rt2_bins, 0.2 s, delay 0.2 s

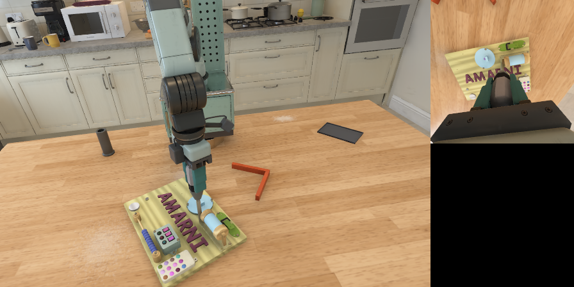R 460 -40 162, 1 -1 -100, 91 42 0, 34. Camera 945 -31 575, -84 8 -54, 13 99 -7

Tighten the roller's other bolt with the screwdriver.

0 128 129 127 128 128 128 254
